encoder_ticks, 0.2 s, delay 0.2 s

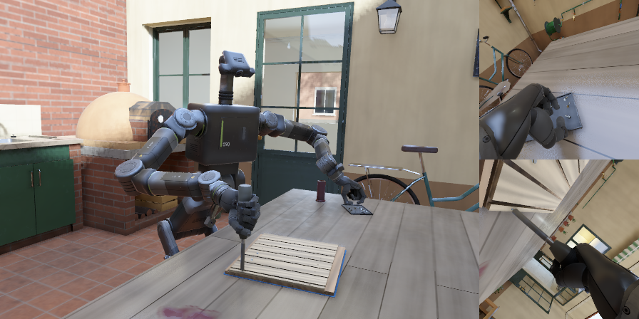R joints 37 52 -39 95 -4 -34 -30, 645 -397 918, 75 -65 -10, 63 76 -20, 0, tips 35 64 103, 19 36 70, 5 35 70, -9 30 67, -21 29 66. L joints 30 80 -54 122 21 -76 122, 404 435 792, 25 -6 -97, -47 -88 -7, 7, tips 17 -31 106, 18 -63 108, 6 -43 74, -10 -40 66, -21 -39 60. Torso joints 257. Base. Camera 1284 -923 1198, -77 62 -14, 62 78 3
2471,2635,1609,3132,1998,1659,1708,0,35,64,103,19,36,70,5,35,70,-9,30,67,-21,29,66,2384,2954,1428,3441,2285,1188,3441,7,17,-31,106,18,-63,108,6,-43,74,-10,-40,66,-21,-39,60,257,0,0,2048

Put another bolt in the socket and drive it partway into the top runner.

2466,2630,1611,3123,1987,1666,1711,0,33,70,99,21,46,55,6,43,57,-10,42,50,-22,41,47,2385,2954,1429,3441,2285,1187,3441,7,17,-31,106,18,-63,108,6,-44,74,-10,-41,66,-21,-39,60,257,0,0,2048
